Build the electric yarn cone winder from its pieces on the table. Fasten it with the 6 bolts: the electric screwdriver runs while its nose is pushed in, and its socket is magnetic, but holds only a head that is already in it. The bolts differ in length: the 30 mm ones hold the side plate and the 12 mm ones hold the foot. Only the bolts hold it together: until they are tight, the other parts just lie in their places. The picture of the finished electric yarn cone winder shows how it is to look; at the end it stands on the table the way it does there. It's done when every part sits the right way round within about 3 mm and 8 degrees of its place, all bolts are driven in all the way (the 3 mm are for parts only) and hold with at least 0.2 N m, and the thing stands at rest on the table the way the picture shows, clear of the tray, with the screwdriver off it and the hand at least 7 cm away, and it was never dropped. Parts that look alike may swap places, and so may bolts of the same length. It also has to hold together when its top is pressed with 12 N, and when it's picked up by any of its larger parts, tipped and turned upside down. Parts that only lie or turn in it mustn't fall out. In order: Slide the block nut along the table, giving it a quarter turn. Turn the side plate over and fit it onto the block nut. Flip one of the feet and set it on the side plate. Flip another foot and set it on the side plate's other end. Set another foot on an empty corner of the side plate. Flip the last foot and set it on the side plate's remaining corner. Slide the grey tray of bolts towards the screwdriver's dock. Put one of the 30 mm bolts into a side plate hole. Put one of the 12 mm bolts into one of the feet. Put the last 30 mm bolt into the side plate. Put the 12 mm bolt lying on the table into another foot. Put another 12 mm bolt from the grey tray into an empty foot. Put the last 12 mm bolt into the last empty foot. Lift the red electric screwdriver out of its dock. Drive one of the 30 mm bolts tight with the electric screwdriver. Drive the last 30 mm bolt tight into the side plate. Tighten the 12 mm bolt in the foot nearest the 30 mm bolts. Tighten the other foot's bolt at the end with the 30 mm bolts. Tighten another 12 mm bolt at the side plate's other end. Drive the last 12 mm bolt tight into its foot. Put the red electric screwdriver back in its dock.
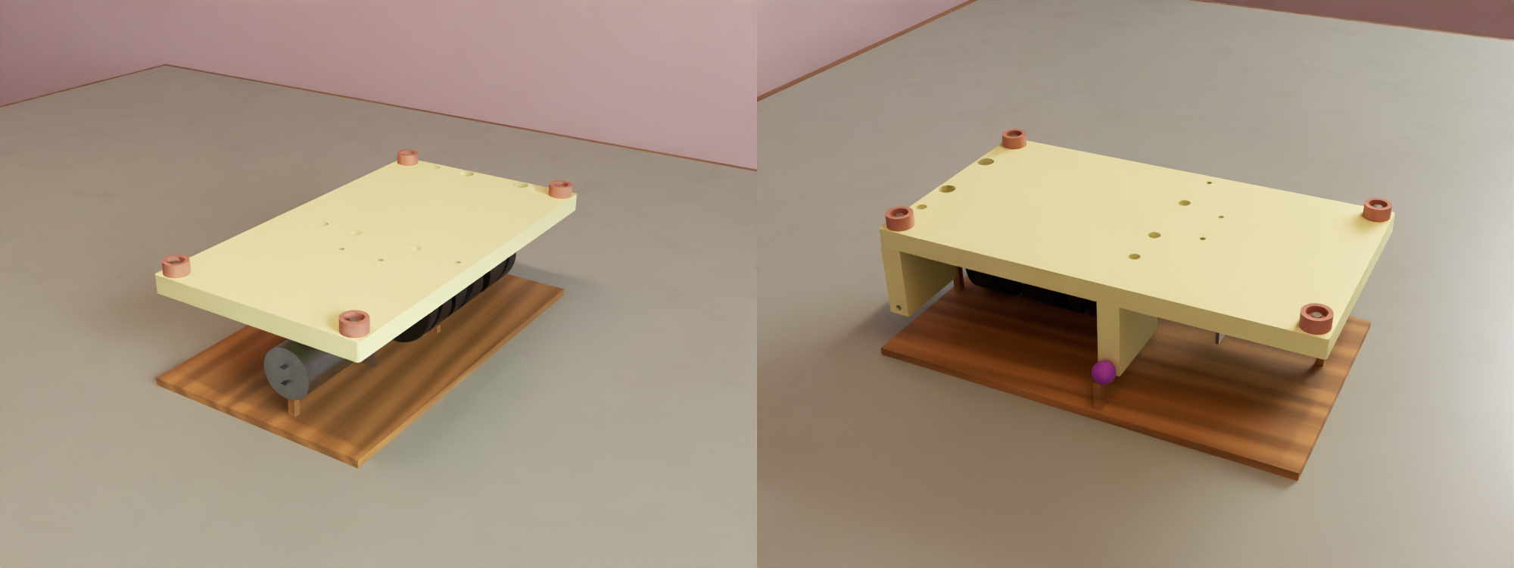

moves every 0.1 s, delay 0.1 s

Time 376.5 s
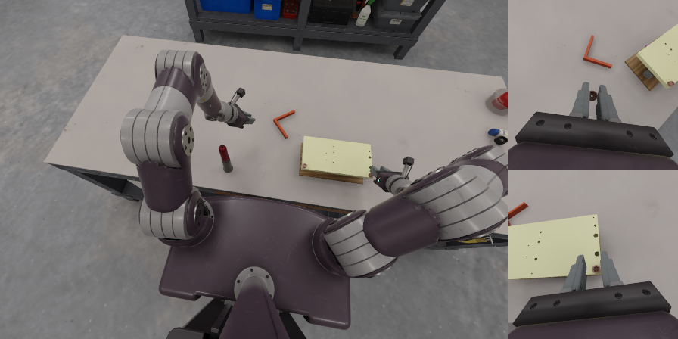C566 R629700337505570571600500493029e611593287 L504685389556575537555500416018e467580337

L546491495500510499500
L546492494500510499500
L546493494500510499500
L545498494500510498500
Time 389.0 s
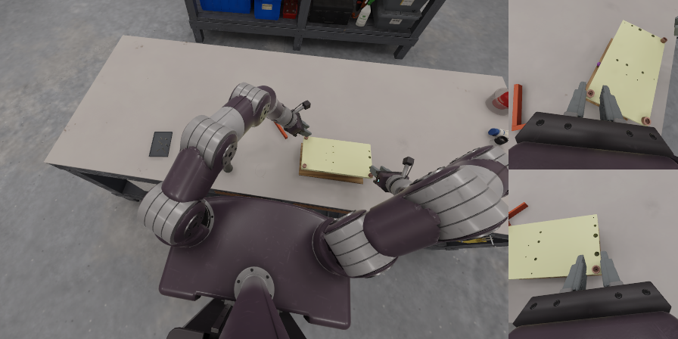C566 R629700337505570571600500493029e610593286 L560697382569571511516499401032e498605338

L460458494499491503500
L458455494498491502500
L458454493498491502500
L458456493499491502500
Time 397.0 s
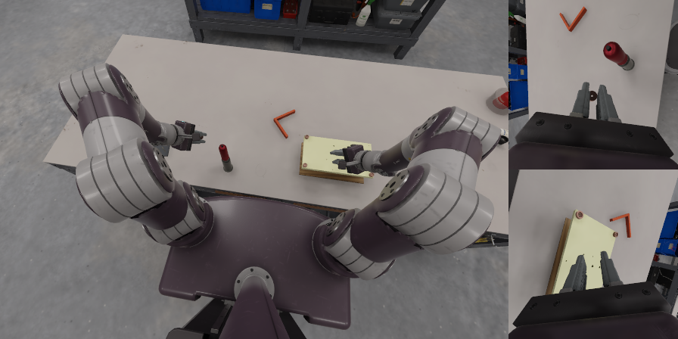C566 R580687346465580549461440570029e586577296 L453676361544579542467558425017e439568311

R461489505513457487500 L532480496515545511500
R461488504514457489500 L532481496516544510500
R461488505515457490504 L532481496517544509500
R462488506517457491500 L532483496518545507500
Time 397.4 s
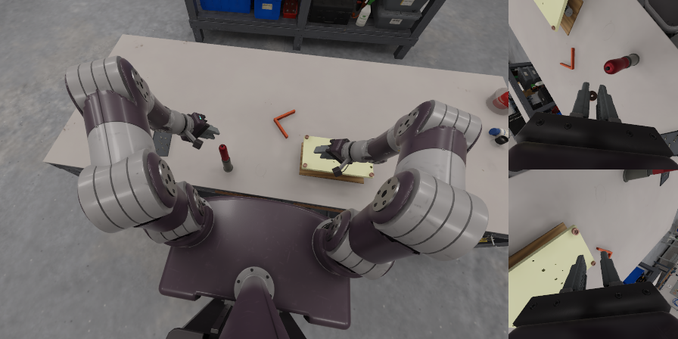C566 R562683348452579537418444512032e576575299 L468667360554580527421559483017e448562308

R462488505518458492500 L532486496519545505500
R462488505519459493497 L532490497520544504500
R462488505520459494500e485500507 L532496497521543502500
R462488504522459495500 L532503497522543500500e510512511
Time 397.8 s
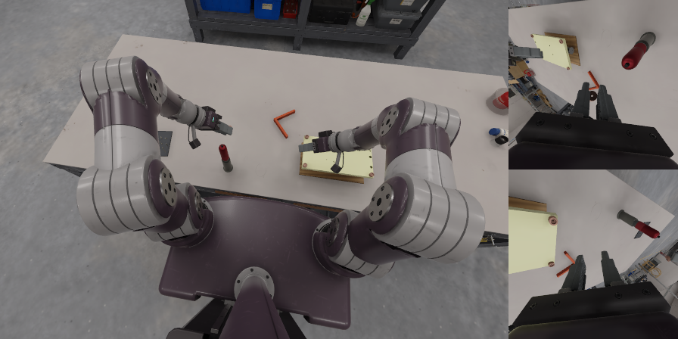C566 R548678350442577528421457456030e570575300 L480663359561578514425551542017e452563309

R462488505522459497500 L532509496523543499500
R462488505523460498500 L532513496523542497500
R463489505522465500500 L531515496524541496500
R465491504518472501500 L531514496524540494500e512521517
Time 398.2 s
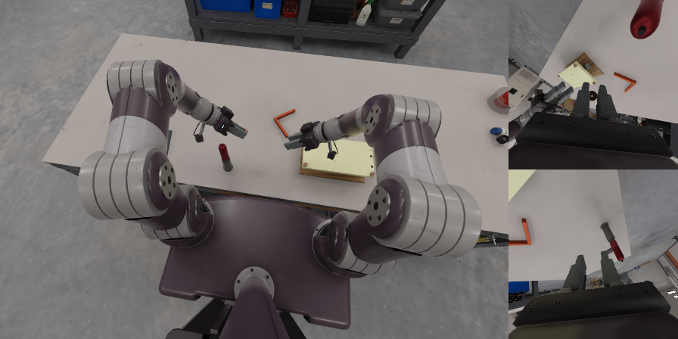C566 R532673352434573516460484410030e564575302 L493666357567574499468529590017e456568314

R467493504513480501500 L527511497522535494500e511516519
R470495504508489501500 L520508497516526494500e508509517
R474497504504495501500 L512504498510516496500
R480499502 L505501499505507498500
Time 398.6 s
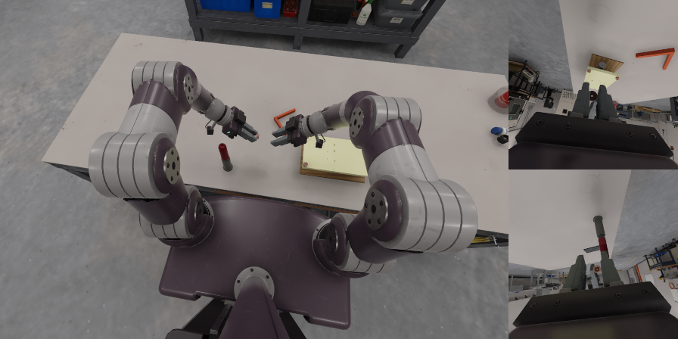C566 R519670354430570510485499401030e557576303 L503670356570570488513504599017e461574321

R486499501
hold
hold
R501499500
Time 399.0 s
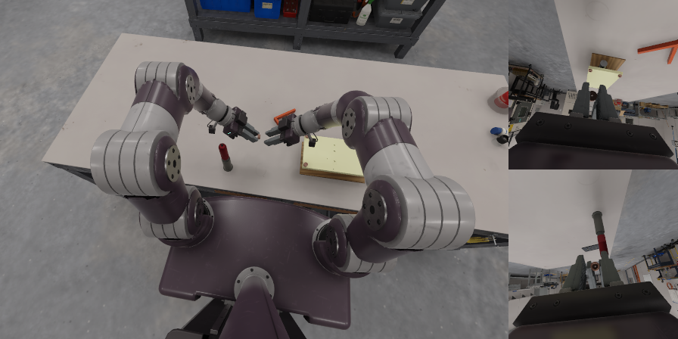C566 R514670355429570510485500401030e555577304 L504671357570570488516501599017e462575322

hold
L500500499
hold
hold
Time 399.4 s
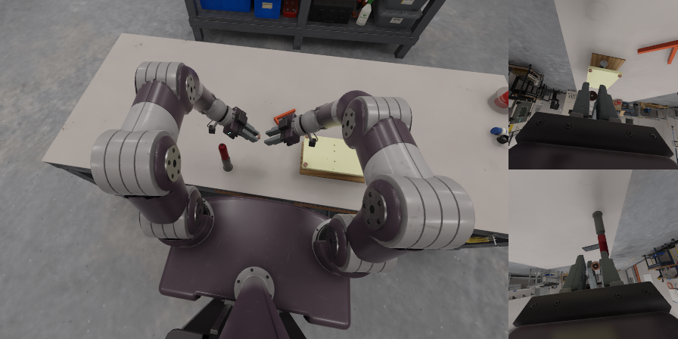C566 R514670355429570510485499401030e555577304 L504671357570570488516501599017e461575322

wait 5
R498499499
R496500499
R493501500
R491501500
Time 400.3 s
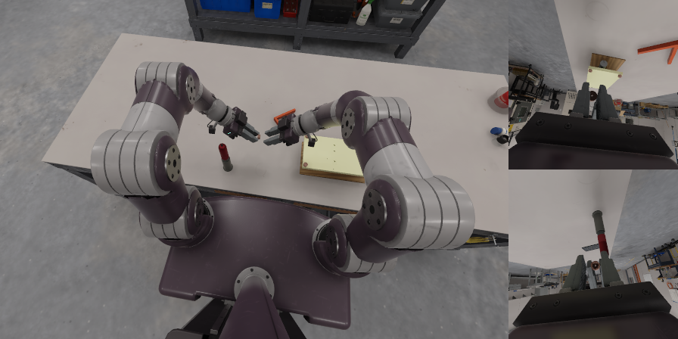C566 R513670355429570510485499401030e554577304 L504671357570570488516501599017e461575322

R490501501
R492501501
R494500500
hold
